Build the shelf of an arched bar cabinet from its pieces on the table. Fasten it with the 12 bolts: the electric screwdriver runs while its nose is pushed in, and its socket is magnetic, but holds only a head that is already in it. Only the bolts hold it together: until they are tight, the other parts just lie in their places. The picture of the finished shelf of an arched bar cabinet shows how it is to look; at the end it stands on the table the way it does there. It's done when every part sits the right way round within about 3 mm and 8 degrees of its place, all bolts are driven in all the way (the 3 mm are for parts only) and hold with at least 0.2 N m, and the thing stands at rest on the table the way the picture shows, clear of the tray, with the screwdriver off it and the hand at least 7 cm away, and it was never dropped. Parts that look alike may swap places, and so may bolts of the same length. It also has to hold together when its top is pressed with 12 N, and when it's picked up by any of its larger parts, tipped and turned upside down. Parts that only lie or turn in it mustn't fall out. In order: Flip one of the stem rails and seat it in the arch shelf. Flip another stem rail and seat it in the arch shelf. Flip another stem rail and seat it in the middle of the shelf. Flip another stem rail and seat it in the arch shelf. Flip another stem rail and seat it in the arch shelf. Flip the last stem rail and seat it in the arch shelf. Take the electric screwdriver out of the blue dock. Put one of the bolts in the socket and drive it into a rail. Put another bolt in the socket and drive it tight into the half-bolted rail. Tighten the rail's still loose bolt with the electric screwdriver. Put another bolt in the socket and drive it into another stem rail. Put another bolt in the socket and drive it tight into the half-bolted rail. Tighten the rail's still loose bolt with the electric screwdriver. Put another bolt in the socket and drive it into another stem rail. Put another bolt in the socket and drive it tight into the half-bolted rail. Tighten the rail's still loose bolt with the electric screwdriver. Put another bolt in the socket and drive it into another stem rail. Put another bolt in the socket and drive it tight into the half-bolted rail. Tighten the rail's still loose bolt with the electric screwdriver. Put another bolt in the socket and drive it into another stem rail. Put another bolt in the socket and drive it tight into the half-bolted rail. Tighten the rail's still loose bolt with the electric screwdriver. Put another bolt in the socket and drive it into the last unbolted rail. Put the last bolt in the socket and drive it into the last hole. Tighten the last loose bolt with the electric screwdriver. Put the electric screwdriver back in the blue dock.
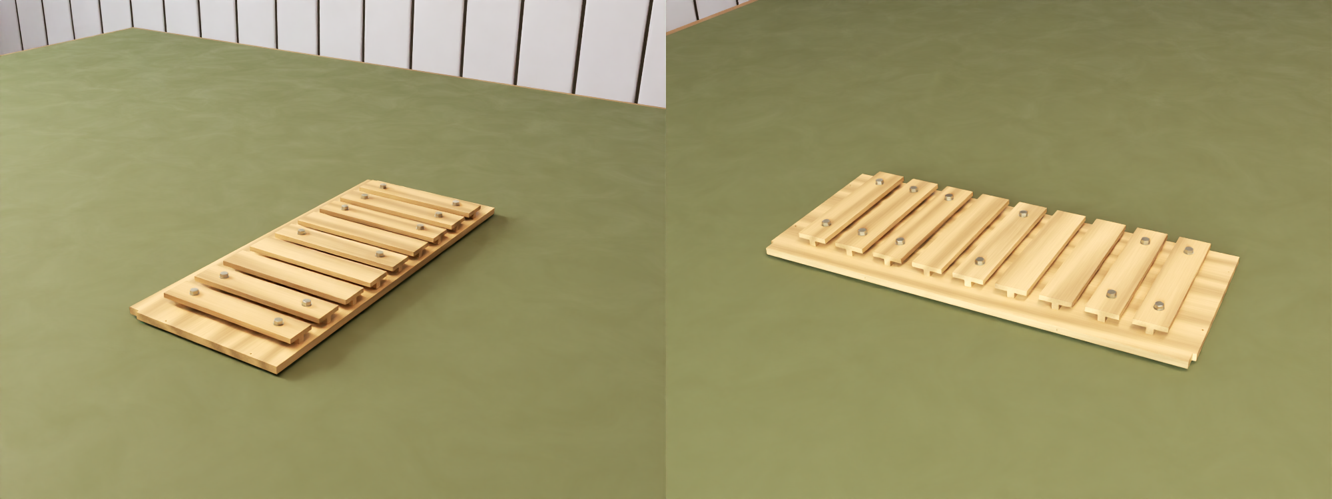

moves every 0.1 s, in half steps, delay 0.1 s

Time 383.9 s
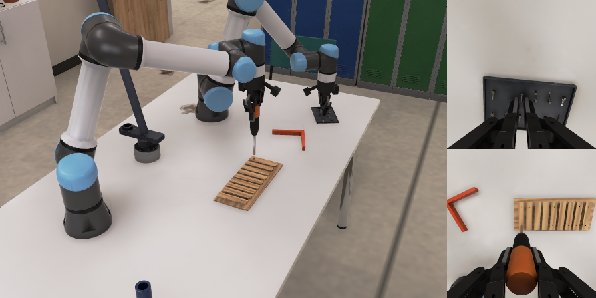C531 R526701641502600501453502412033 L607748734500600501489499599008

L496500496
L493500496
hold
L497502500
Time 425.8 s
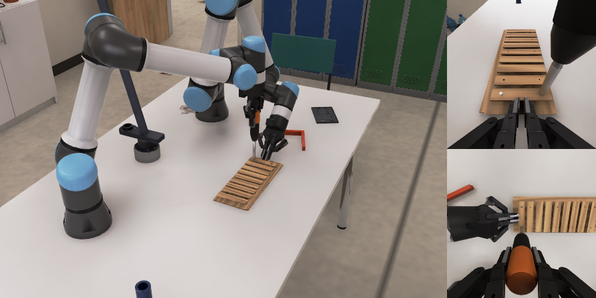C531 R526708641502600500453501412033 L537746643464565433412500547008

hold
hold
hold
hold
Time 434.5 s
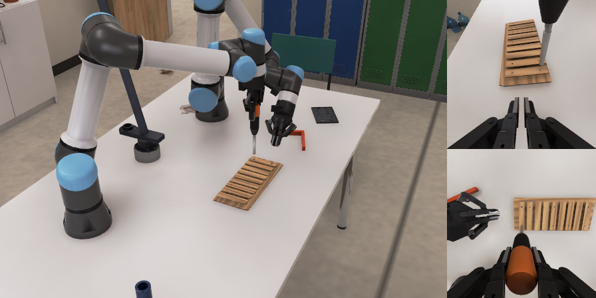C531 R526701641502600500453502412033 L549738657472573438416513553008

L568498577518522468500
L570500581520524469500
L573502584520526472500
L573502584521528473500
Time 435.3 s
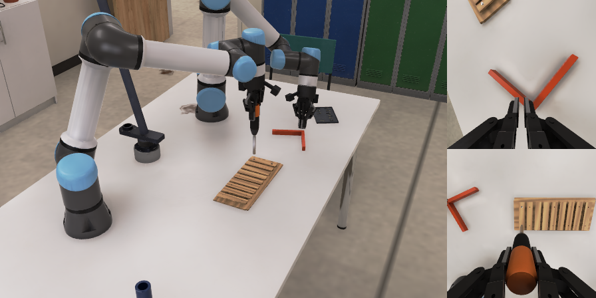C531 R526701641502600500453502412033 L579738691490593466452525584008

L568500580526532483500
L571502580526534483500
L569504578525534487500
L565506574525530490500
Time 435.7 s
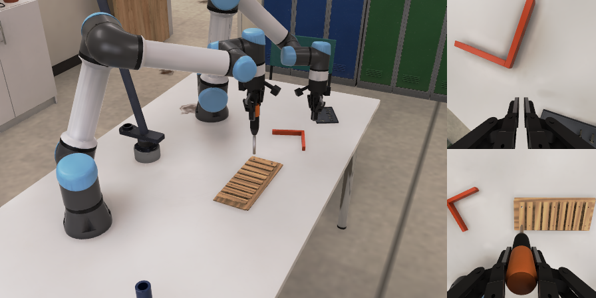C531 R526701641502600500453501412033 L594738708496599484477515596008

L553510561521524492500
L539516543515520495500
L525518526511512497500
L512516511
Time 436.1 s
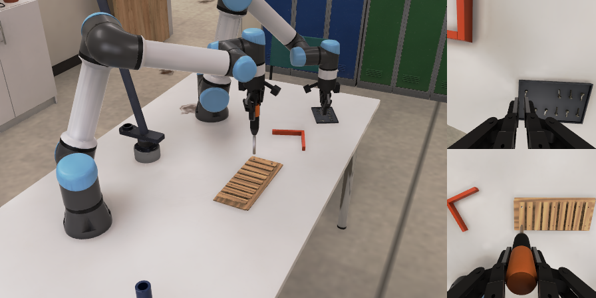C531 R526701641502600500453501412033 L606740721499600498496502600008

L504512501501502499500
L501506501501502499500
hold
hold
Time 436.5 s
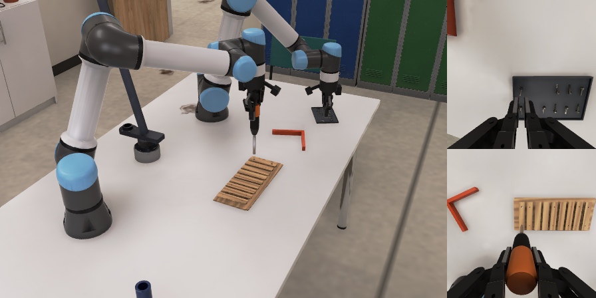C531 R526701641502600500453501412033 L607743722500600500499500600008

hold
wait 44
L500502497
L500508497
L500516497500502500500
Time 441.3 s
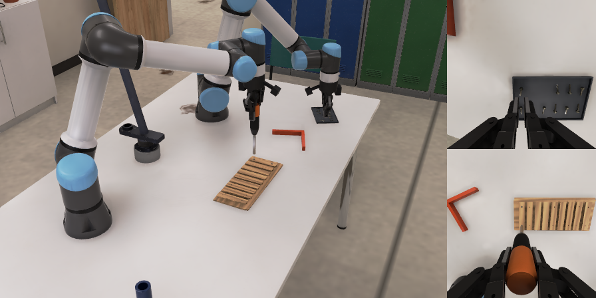C531 R526701641502600500453501412033 L607743722501600501499499600008

L499520499
L499518499500502500500
L500514500
L499510501
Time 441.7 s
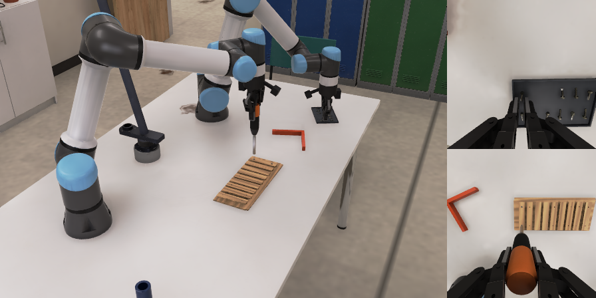C531 R526701641502600500453501412033 L607747722500600501500499600008

L500508503
L499506504
L499506504
L499506507
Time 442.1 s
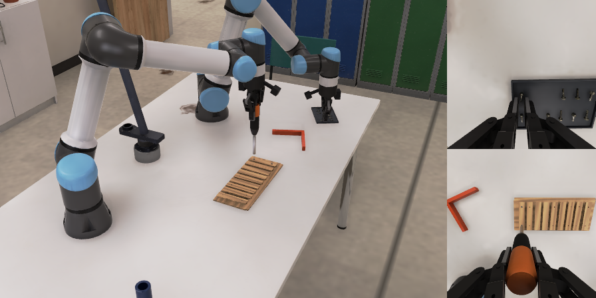C531 R526701641502600500453501412033 L607747722501600500500500600009

L499506507
L499506507
L500504506
hold
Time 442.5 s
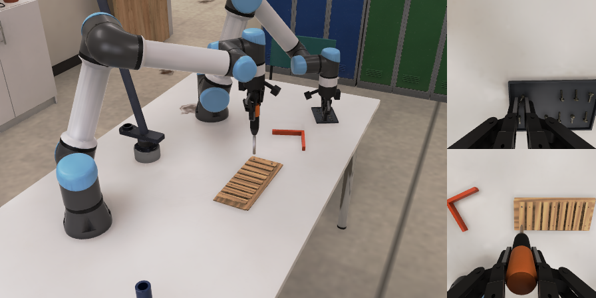C531 R526701641502600500453501412033 L607748723500600500500500600008

hold
hold
hold
hold
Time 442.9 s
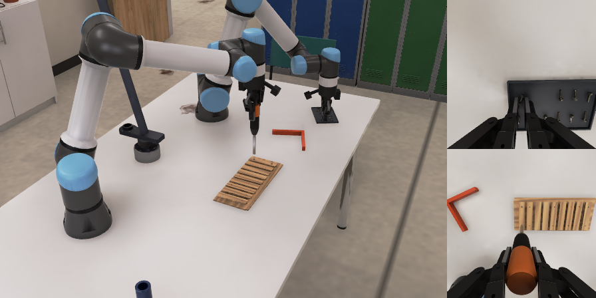C531 R526701641502600500453501412033 L607748724500600501500499600008

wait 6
L499500501
hold
L494500500
L492500500
L494500497
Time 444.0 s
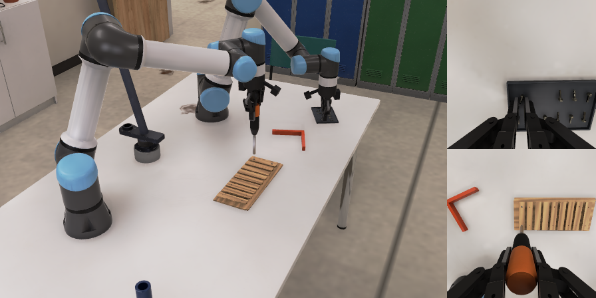C531 R526701641502600500453501412033 L607748724500600501500499600008

L498500496
L501502496
L500502497
hold
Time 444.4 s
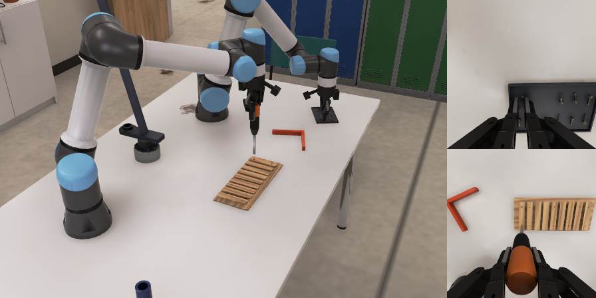C531 R526701641502600500453501412033 L606748723500600501500499600008

L500502500500500500492
hold
hold
hold
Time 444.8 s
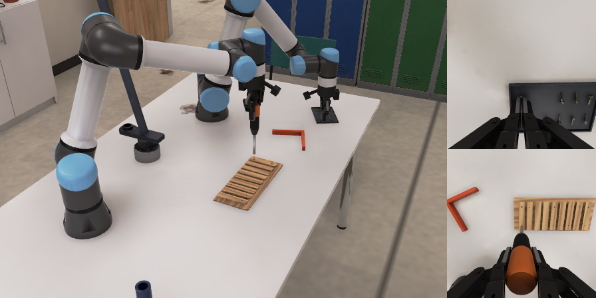C531 R526701641502600500453501412033 L606748723500600501500499600002

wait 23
R503498500503502500500 L500500500
R510498495515502495500 L500494500
R519496488532502488500 L497486500
R530496481550502477500 L493476493496496502500
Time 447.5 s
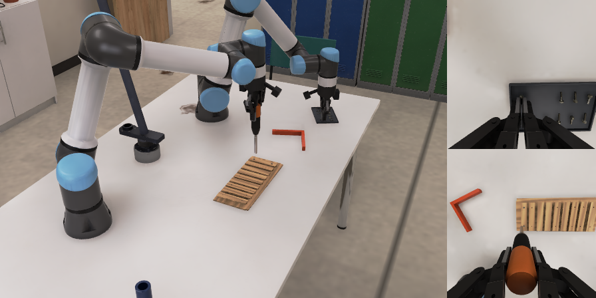C531 R527701641505600508453510412033 L606747723501600501500499600002

R536494478559502470500 L482472481493492505500
R531494480551500470500 L467474465488484508500
R522492485534498477500 L452482449482476511500
R511494491518498486500 L440490432475468516500
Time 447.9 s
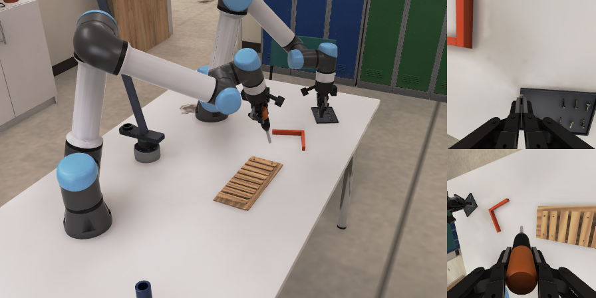C531 R534700636524587542458549423033 L600742718497600494491506599002

L433496421474464520500
L429502417473462524500
L429506417472460526500
R500500500 L428506419472460528500
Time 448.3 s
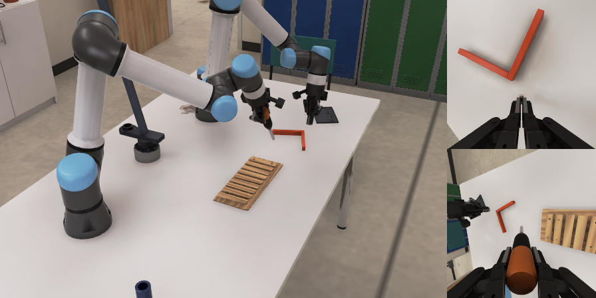C531 R535700636527584547461554425033 L585742701487596474463519591002

L426504418475462531500
L426500418476462532500
L425500419478464537500
L426500420479466538500
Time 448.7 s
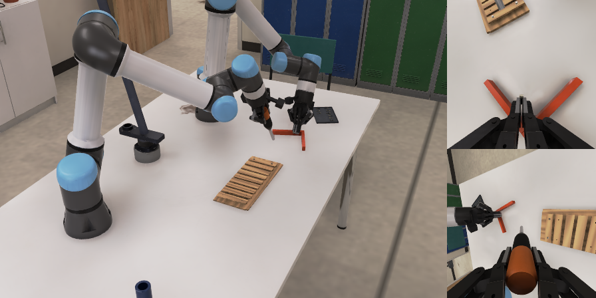C531 R535700636527584547461554425033 L569742684477585454434521572002

L428502419481468539500
L434496424482472538500
L441492434486476533500
L455486449490484526500
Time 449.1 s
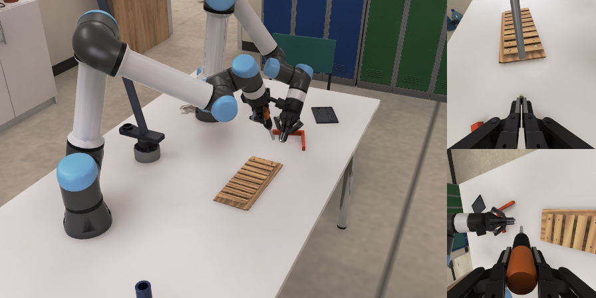C531 R535700636527584547461554425033 L554742667467571438416507553002

L468484463492490517500
L482486478
L492490488499498504500
L498494496
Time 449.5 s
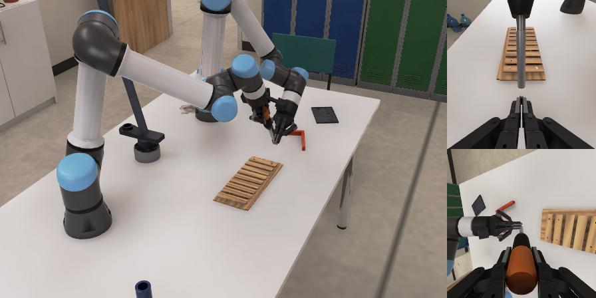C531 R535700636527584547461554425033 L548739660464565433412500548002

hold
hold
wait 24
L499496499
L498492496
